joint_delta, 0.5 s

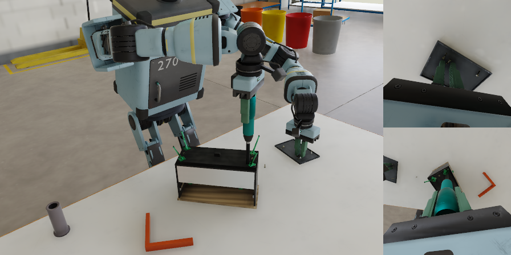R joints 121 16 -99 66 -76 90 24, 584 -108 312, -1 -1 -100, 41 -91 1, 36. L joints 74 32 -72 75 -118 81 -43, 534 226 15, 0 0 -100, -99 -11 0, 12. Torso joints 469. Base. Camera 1143 -685 716, -72 50 -48, 60 80 -7

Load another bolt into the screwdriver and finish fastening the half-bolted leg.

R496499498499499498499464 L500496499494500502503491
